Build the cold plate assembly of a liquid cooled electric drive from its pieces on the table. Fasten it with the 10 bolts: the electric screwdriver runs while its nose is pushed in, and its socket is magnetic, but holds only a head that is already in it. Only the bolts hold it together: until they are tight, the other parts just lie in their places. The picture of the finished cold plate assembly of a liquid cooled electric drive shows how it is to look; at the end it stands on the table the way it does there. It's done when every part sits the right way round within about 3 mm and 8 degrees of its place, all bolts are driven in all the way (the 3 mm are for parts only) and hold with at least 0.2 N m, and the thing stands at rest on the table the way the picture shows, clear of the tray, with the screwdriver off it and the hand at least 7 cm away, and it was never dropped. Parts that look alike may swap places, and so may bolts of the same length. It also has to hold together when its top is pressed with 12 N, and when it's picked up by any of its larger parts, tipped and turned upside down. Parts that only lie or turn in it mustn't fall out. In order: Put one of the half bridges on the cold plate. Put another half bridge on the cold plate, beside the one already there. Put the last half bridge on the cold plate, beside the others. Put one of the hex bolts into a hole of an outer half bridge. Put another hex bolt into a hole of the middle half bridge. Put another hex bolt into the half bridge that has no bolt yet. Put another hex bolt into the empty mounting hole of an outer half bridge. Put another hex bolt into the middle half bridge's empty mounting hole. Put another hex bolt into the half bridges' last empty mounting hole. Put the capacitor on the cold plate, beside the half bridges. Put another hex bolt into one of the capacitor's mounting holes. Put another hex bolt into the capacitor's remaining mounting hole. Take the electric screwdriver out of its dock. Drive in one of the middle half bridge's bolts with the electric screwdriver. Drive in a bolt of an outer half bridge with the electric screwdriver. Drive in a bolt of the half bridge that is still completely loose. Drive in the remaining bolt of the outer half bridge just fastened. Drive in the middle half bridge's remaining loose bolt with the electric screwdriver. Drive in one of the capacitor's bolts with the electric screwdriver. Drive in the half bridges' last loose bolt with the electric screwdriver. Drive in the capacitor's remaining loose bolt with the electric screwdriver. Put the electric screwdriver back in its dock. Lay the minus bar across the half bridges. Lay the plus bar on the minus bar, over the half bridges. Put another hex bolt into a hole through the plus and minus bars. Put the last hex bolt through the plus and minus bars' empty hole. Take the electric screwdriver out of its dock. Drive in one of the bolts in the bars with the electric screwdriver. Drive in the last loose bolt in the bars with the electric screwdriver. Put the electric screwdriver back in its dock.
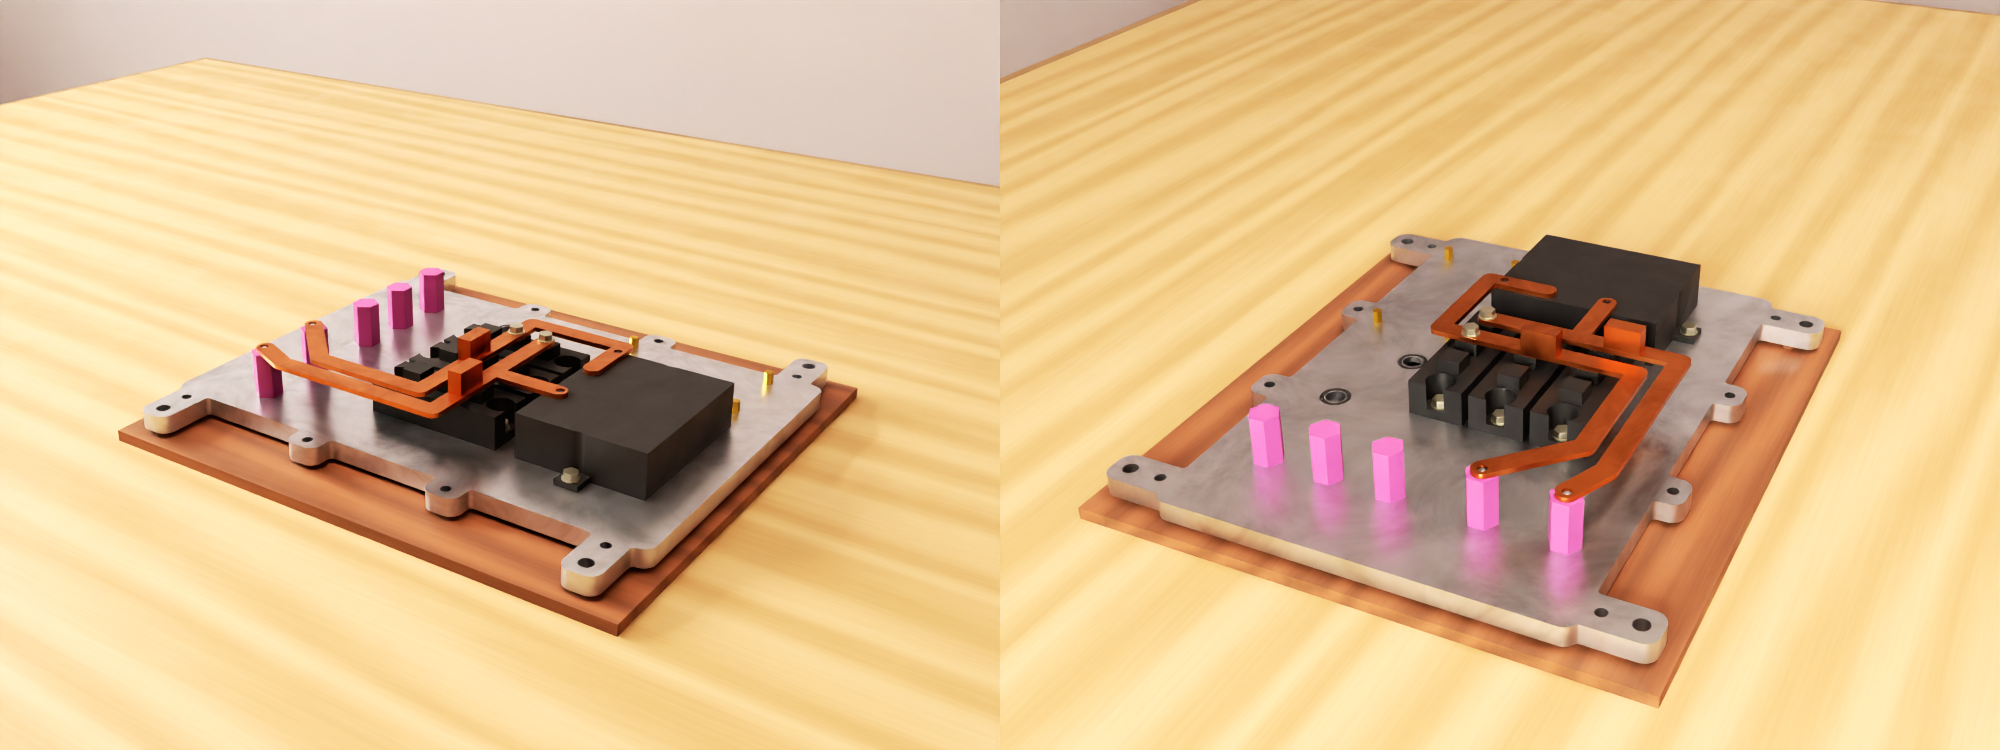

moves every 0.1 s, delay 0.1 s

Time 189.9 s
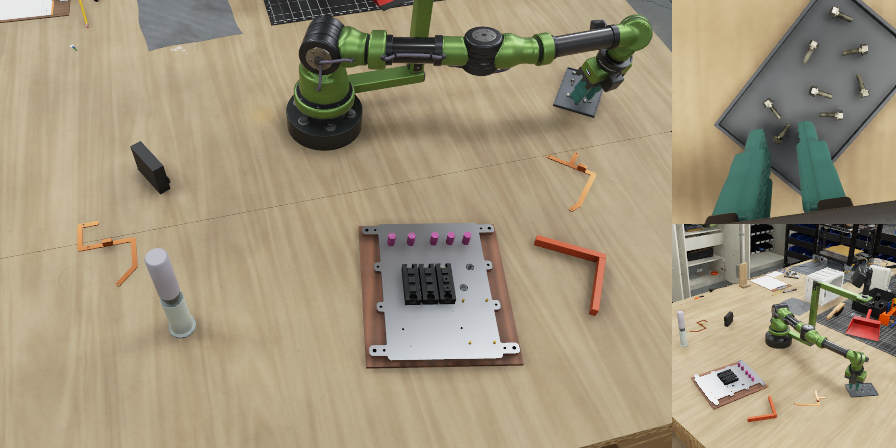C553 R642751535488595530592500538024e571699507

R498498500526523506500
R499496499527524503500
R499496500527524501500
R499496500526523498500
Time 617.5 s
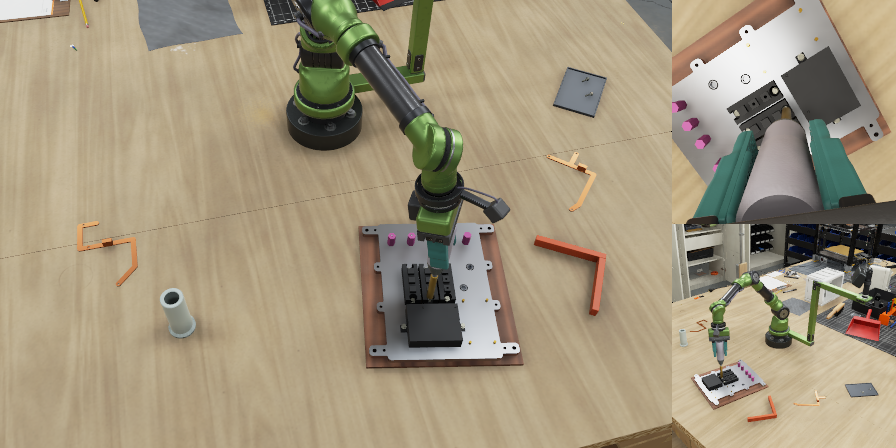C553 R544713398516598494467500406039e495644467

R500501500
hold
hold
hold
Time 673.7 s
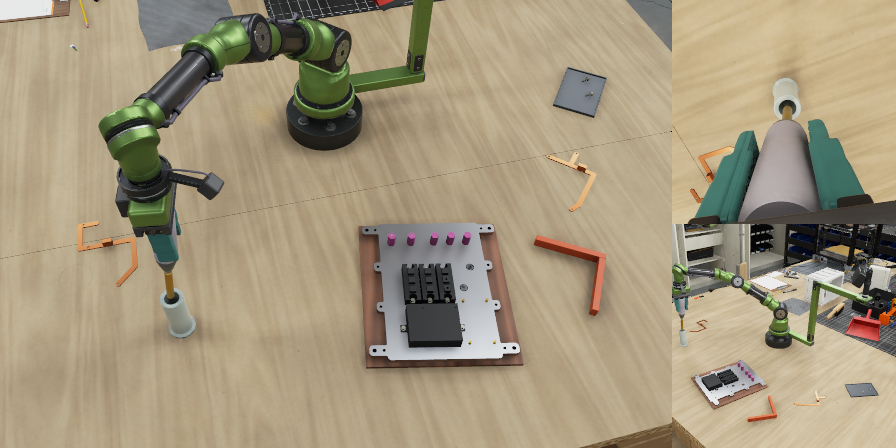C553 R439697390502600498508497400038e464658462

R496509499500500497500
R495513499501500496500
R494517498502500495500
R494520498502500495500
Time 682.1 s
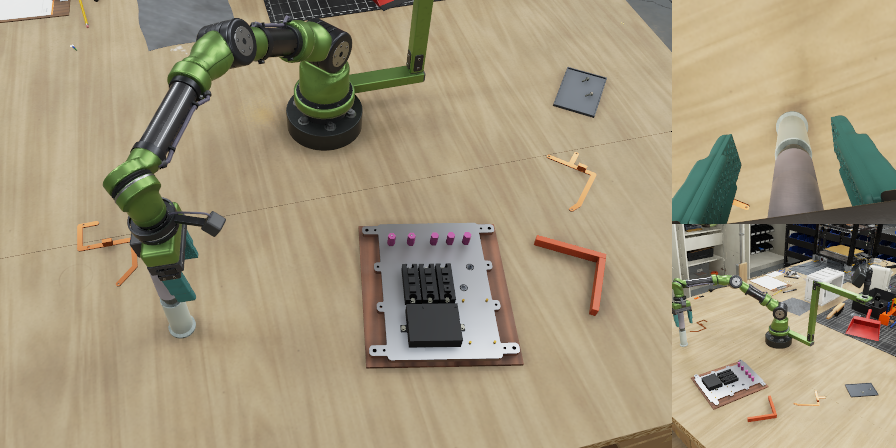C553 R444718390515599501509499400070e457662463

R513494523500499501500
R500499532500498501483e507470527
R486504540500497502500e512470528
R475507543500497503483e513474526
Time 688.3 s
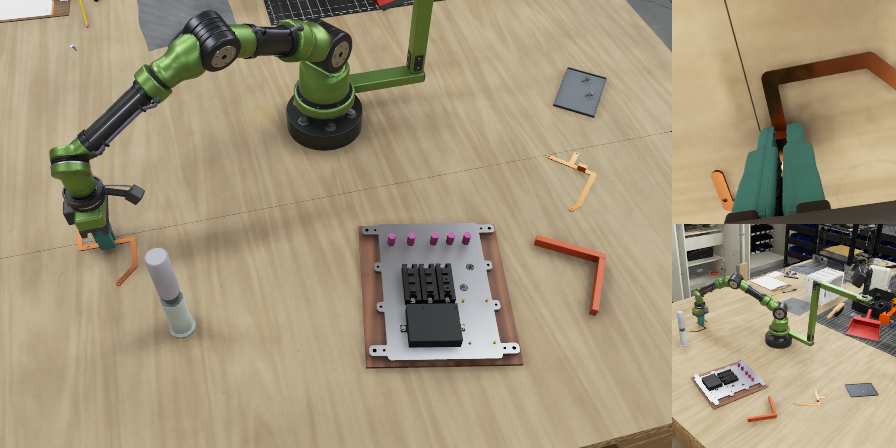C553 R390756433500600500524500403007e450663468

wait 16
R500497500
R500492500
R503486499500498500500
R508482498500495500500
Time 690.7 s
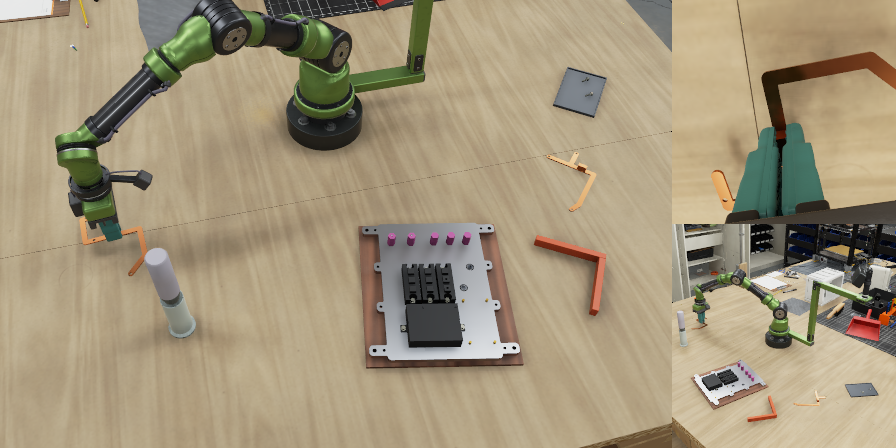C553 R397747432500600500537500407007e456655470

R550490491501473499500
R553493491501471500500
R554494492500471500500
R553494492500471500500
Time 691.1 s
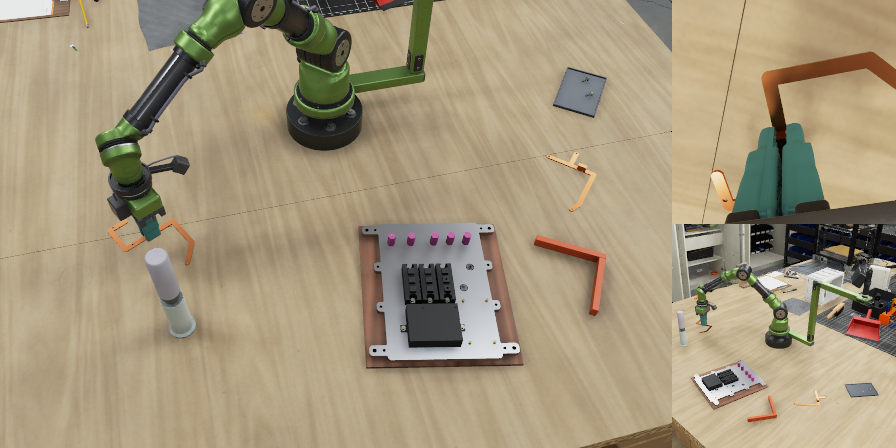C553 R421741427500600500574500433007e470643475

R553494491500471499500
R554494490501470499500
R553494491500470500500
R553493492500471500500
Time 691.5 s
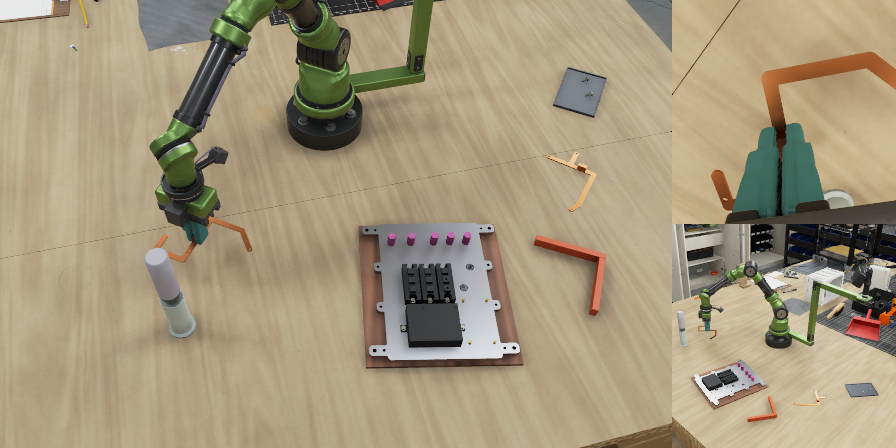C553 R444739424500600500596500471007e478637479

R553493492500471500500
R553495492500470500500
R553496492500470500500
R554497491501471499500
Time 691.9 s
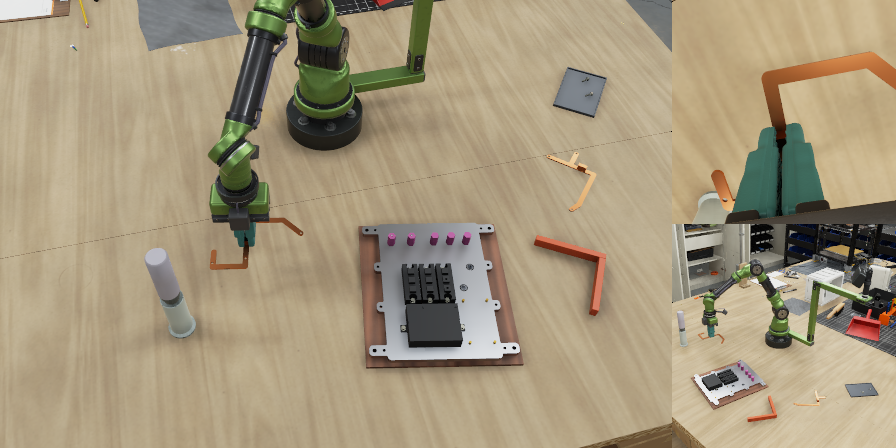C553 R467736420500600500599500515007e485635482

R554496491501471499500
R553496491500471500500
R553497491499470500500
R554498491500470500500
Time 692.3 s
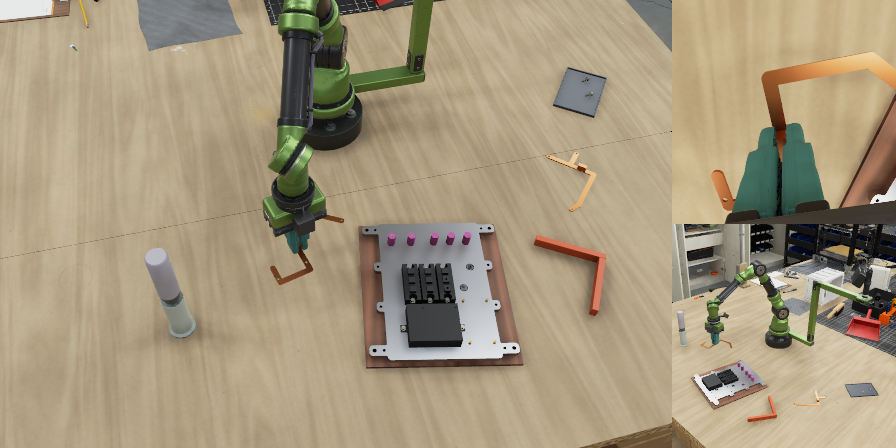C553 R487735417500600500586500551007e489634481

R555499491500471500500
R555499492500471500500
R554499492500470499500
R553498491500470499500
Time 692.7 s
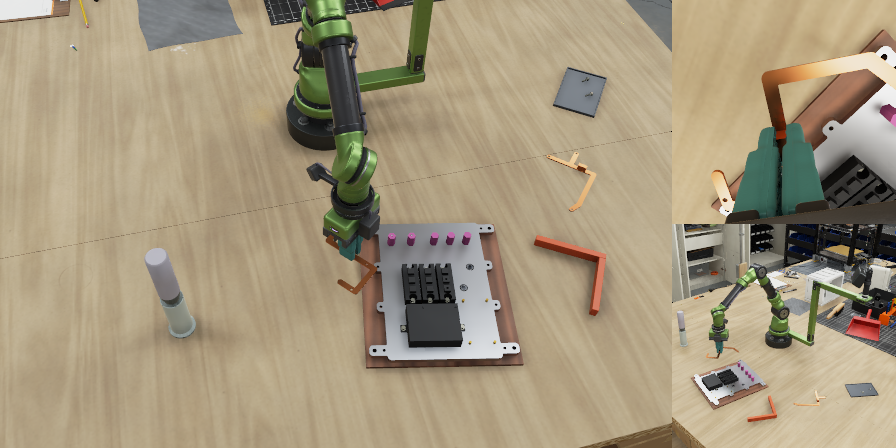C553 R510735413499600500555500583007e495637477

R550499491500472500500
R546502492500475500500
R538507494500479500500
R529510495500483499500
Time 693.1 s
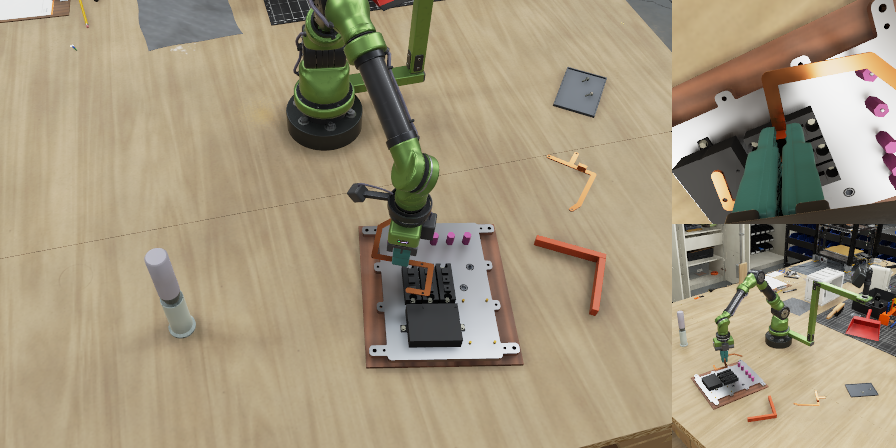C553 R534735409499600501512499599007e503643469

R519512497499489499500
R511512498499494500500
R505509499
R501506499
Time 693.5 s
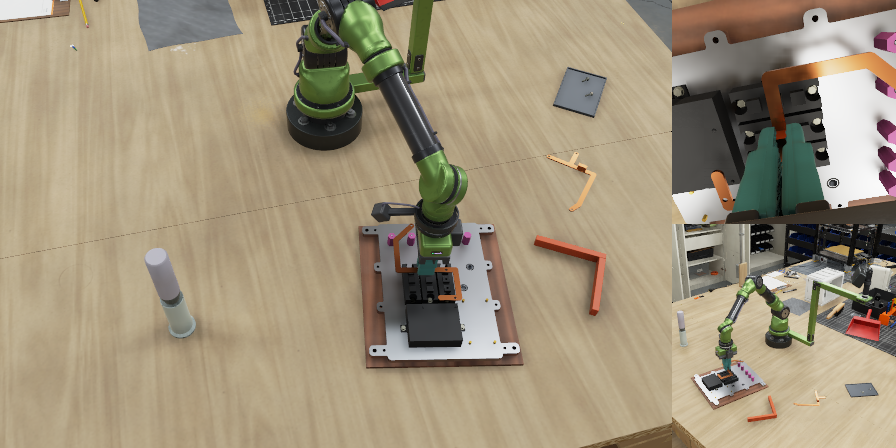C553 R541740407500600500497500600007e505646466

hold
R499501500
hold
hold
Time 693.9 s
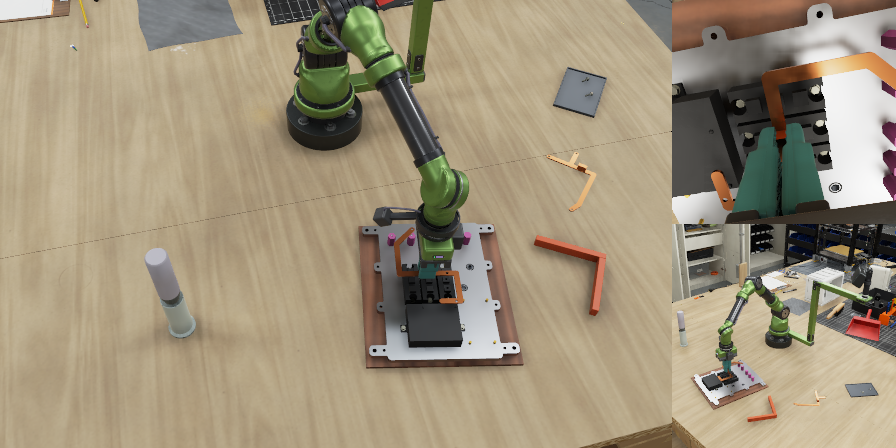C553 R541741407500600500498500600007e505646465

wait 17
R500501500
R500502500
R500505500
R501507500
R501507500
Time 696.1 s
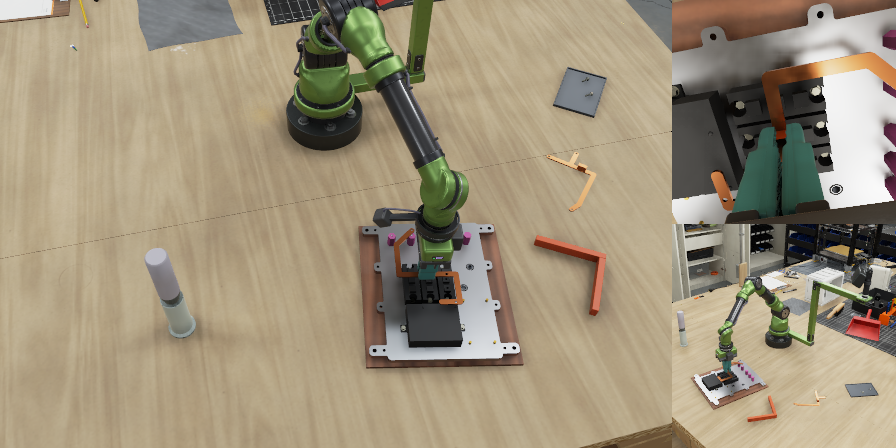C553 R541743407500600500498500600007e506647465

R500506500
R500504500
R500503500
R500503500
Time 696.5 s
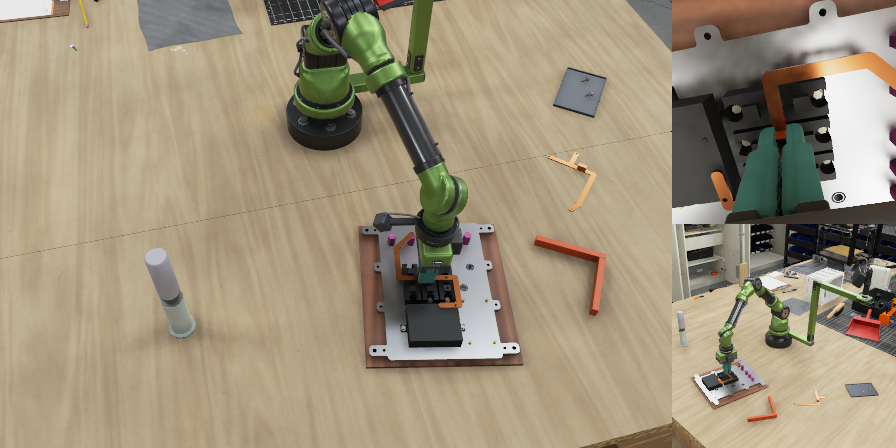C553 R542745407500600500498500600007e506648464

hold
R500502500
R500502500500500500500
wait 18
R500502500500500500514
R500502500500500500510
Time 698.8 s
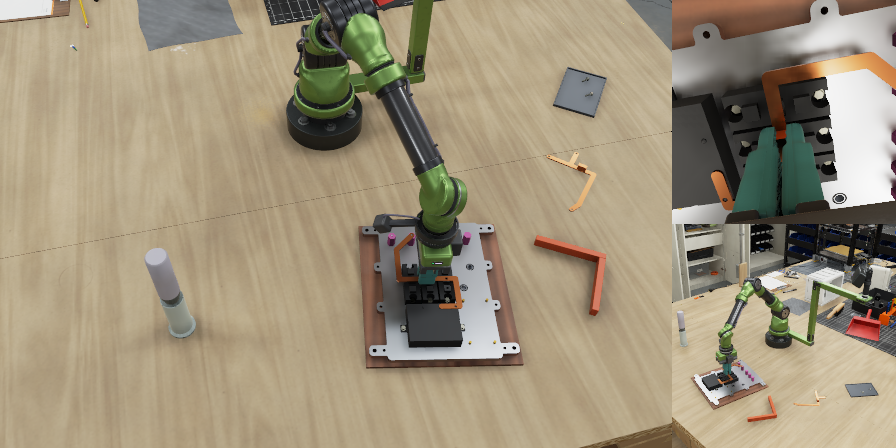C553 R542745407500600500497500600007e506648464

hold
hold
hold
hold
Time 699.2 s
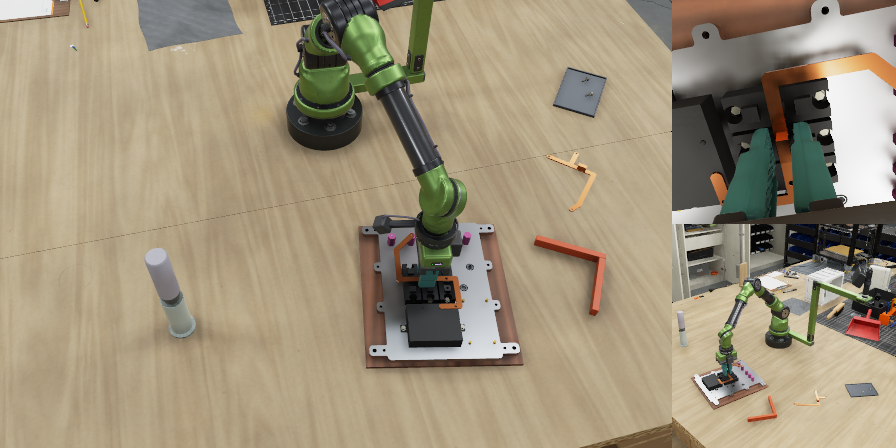C553 R542746407500600500497500600017e506648463

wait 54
R500498500
R500494500
R502489501
R503484502
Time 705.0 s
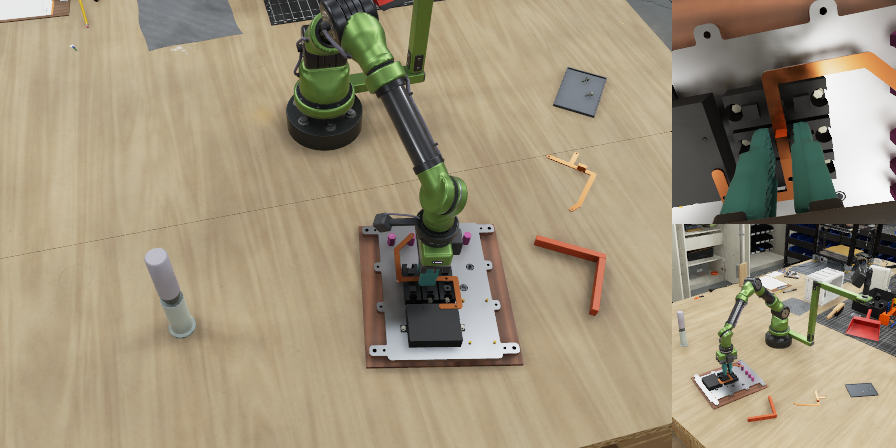C553 R542744407500600500498500600017e506647464

R508481506500501500500
R515480512500503500500
R524482520501504500503
R532487527501505500500
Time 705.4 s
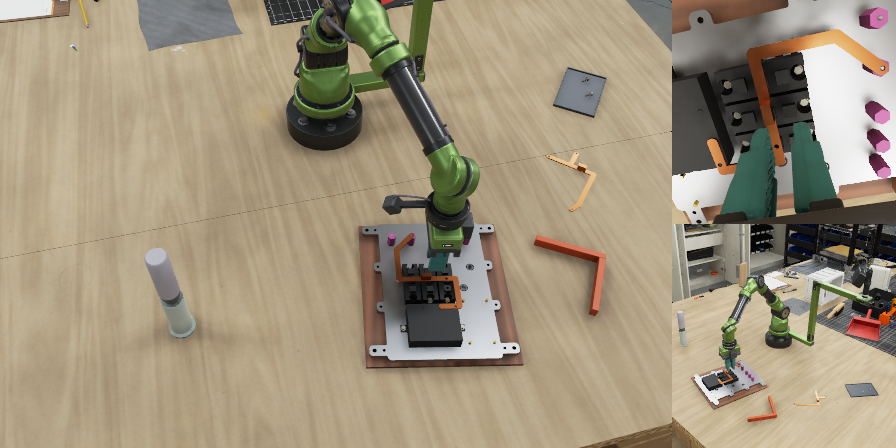C553 R547736411500600500500500600017e506645468

R537492532500507500507
R540496535500508500500
R542498536500508500505
R542499535500508500500
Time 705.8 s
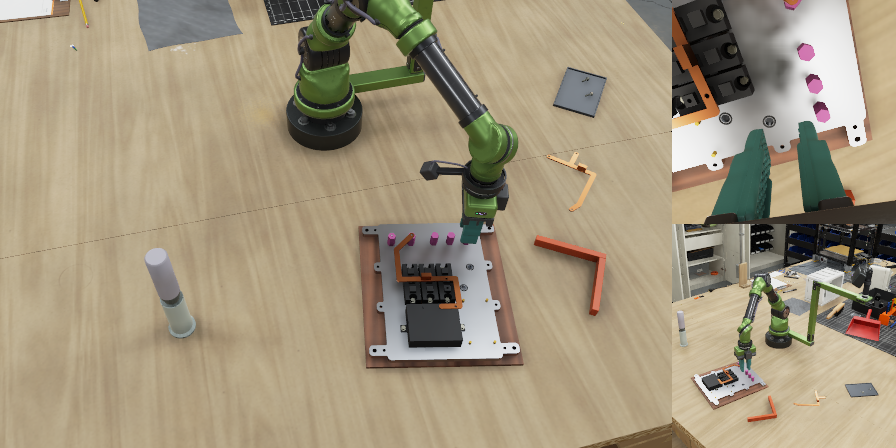C553 R565733427500600500512500599029e515641475

R542500535500507500503
R542500536500507500500
R542501537500508499500
R543501538501508499500
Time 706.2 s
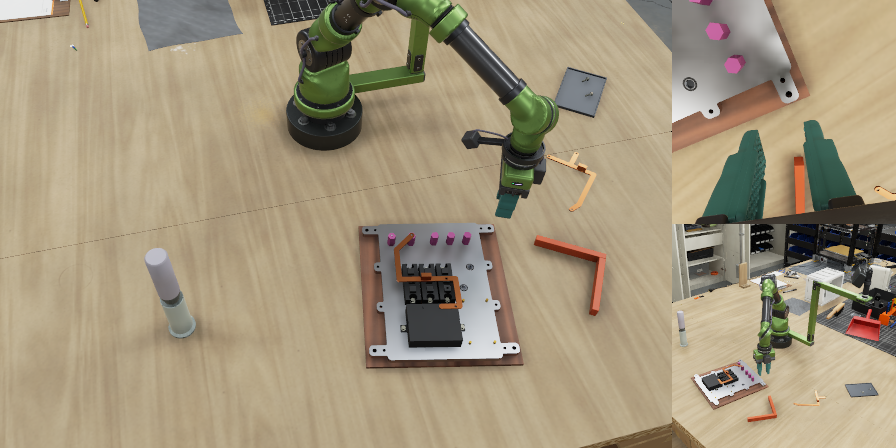C553 R583733442500600500523500597032e524642480

R543502539501508500500
R543503538500508500500
R543504536500507500500
R543504536500507500500
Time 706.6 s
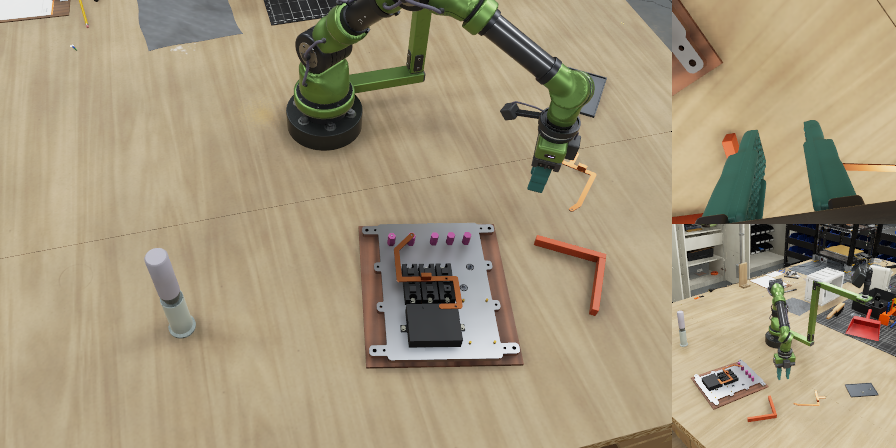C553 R602734458499600500534500594032e535646484

R542505536500508499500
R542506537500508499500
R541507535500507500500
R539509531500506500500
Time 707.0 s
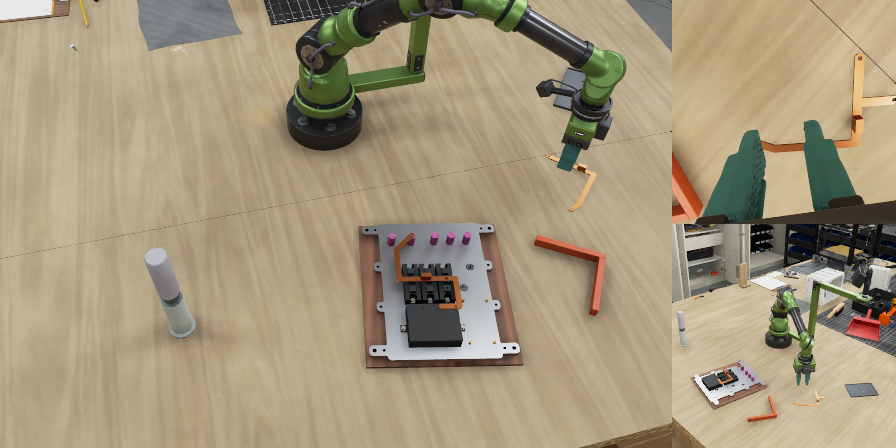C553 R620737474499600500545500589032e548654490

R532511525500506499500
R525511520500505499500
R517509514
R509507508
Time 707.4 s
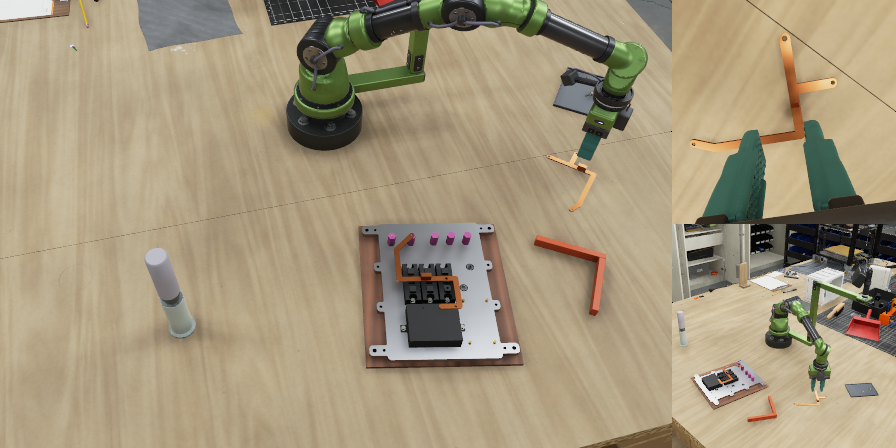C553 R631741483500600500551500586032e557663495

R504505502500501499500
hold
hold
hold
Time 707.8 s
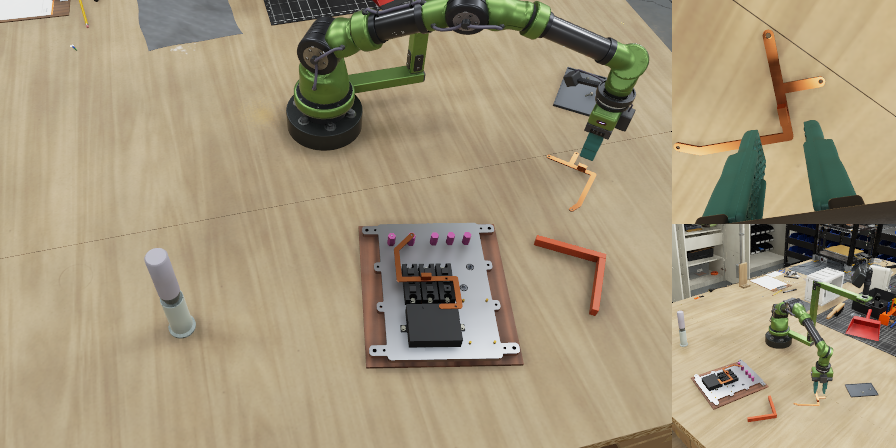C553 R632742483500600500552500586032e558664495

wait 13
R500501501
R500503500
R500507500
R499513500
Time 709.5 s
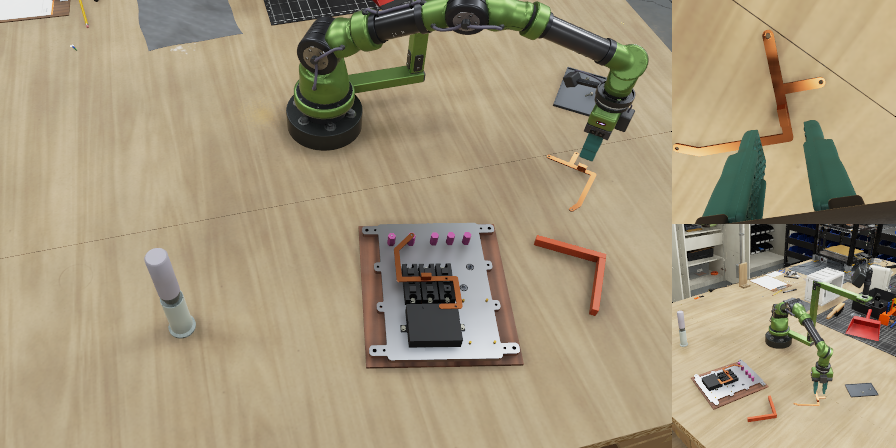C553 R632744483500600500552500586032e558665495

R499518501
R500519500
R500518500
R499516500
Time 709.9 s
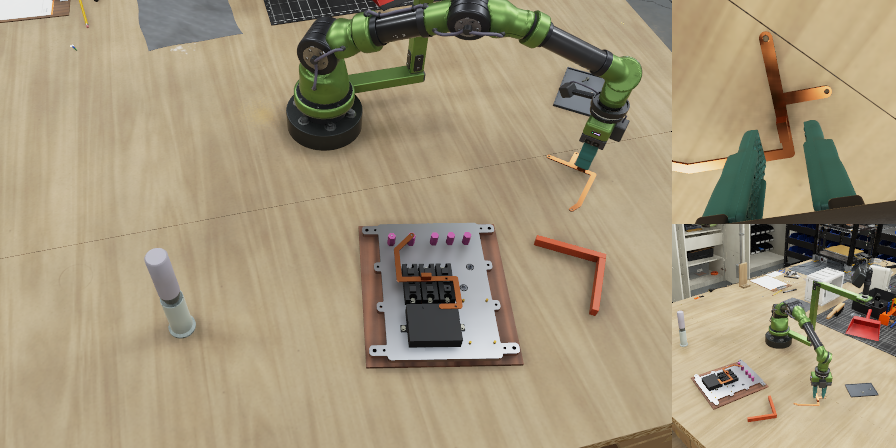C553 R632751484500600500552500586032e559667494

R500513500
R500509500
R500505500
R500502500
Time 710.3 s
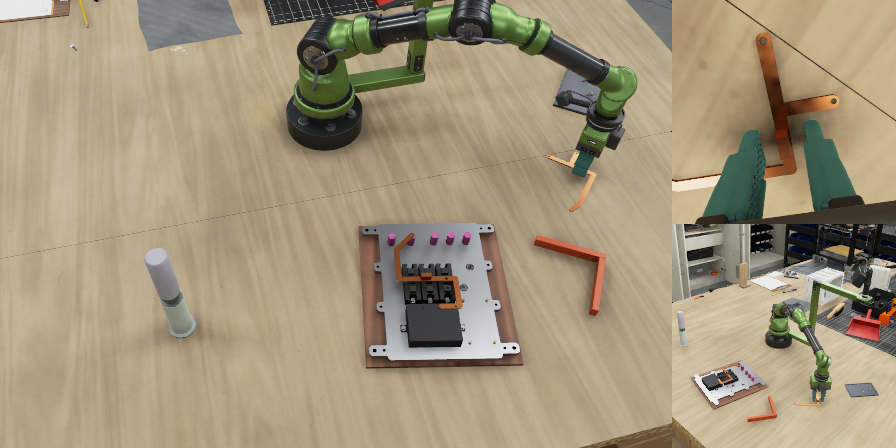C553 R632756484500600500552500586032e560669494

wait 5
R500500500500500500469
hold
hold
hold
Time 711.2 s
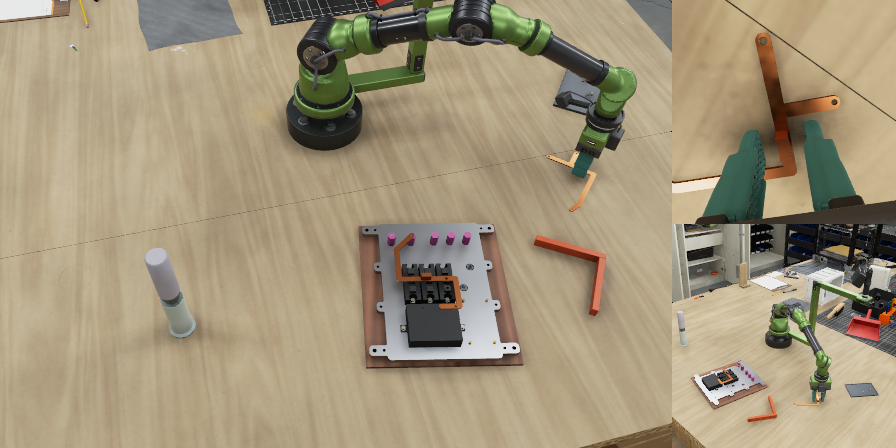C553 R632756484500600500552500586023e560669494

hold
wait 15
R500499500
R500496500
R500492500
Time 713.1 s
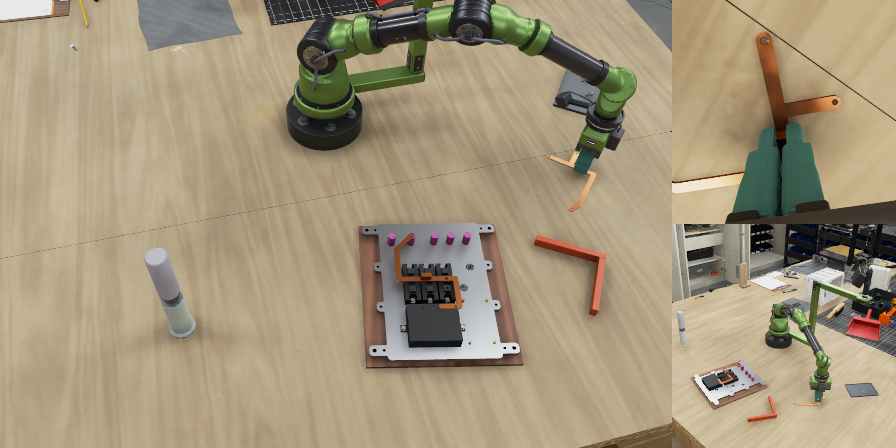C553 R632756484500600500552500586007e560669494

R497487497500502500500
R493483494500505500500e492489495
R486480488500510501500
R480478483500515501500
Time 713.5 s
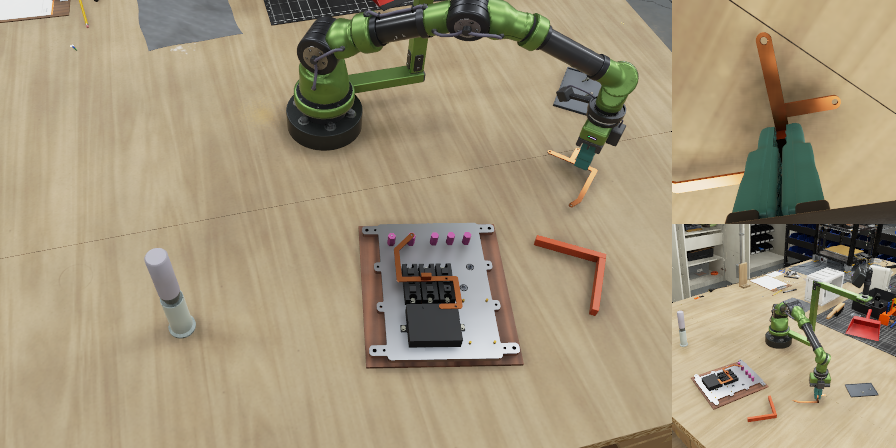C553 R630750482500600500556500583007e557664492

R472481476500521500500
R466486470500526500500
R462489468501529500500
R460491467501530500500
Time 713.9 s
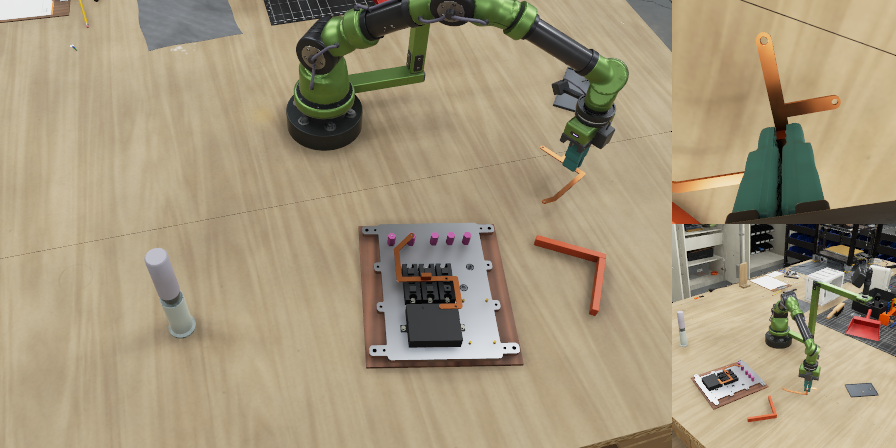C553 R619743473500600500577500564007e549655490

R459491467500530501500
R459491467500531501500
R459493467500531501500
R459494466500530500500
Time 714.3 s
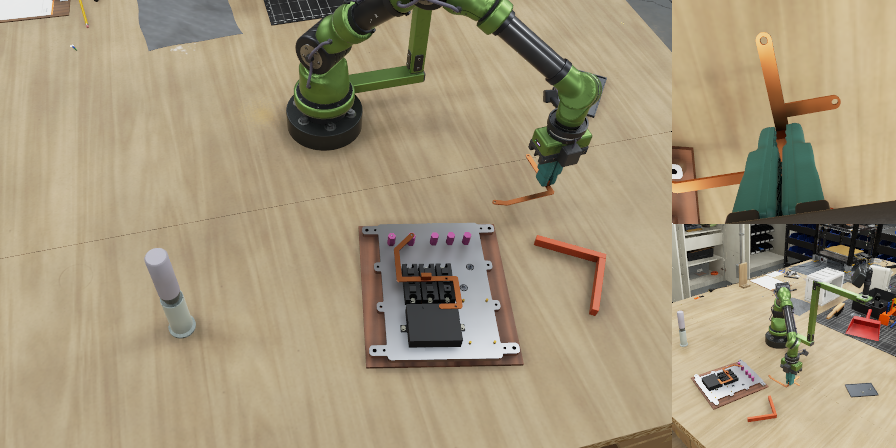C553 R600739457500600500598500517007e536645487

R459494466500530500500
R458493466500531500500
R458493465500531501500
R458494465500531501500
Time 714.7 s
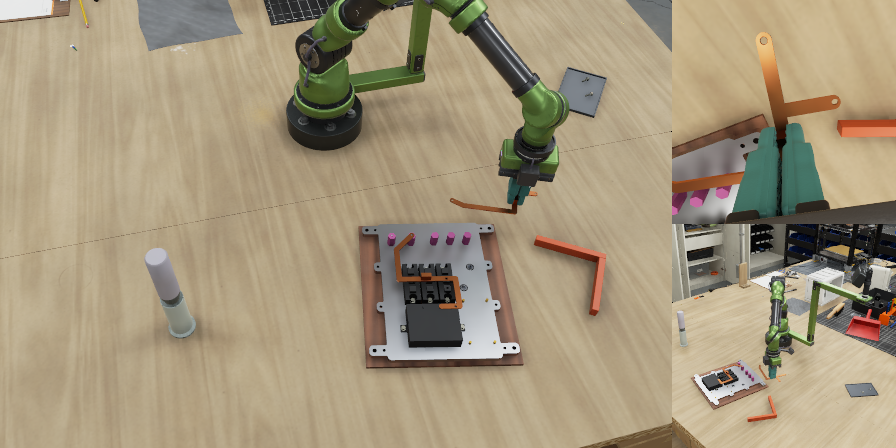C553 R582736442501600500596499472007e528641486

R459496466500531500500
R459497466500530500500
R459497465500530500500
R459498465500531501500
